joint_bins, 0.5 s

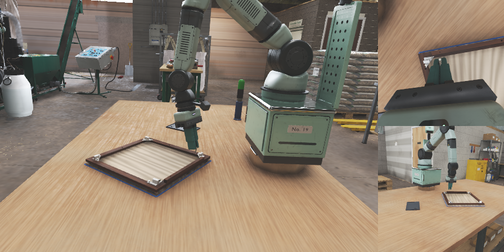R joints -3 47 4 126 21 21 20, 316 45 73, -23 16 -96, 59 81 0, 6. Camera 373 879 396, -4 -96 -29, -100 3 5

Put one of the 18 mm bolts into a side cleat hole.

128 136 134 134 132 113 127 0
